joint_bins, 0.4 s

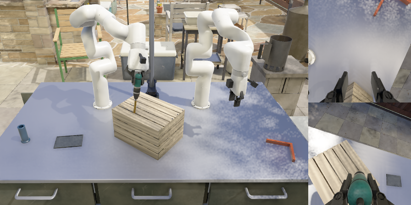R joints 35 -28 11 132 -24 54 -141, 401 -67 363, 57 0 -82, 25 -95 18, 34. L joints 1 -24 -15 136 -7 67 -91, 401 431 249, 0 0 -100, 98 17 0, 50. Camera 1581 5 976, -85 1 -53, 1 100 0

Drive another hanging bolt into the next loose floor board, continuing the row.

125 127 144 131 113 130 146 0 128 128 128 128 128 128 128 144
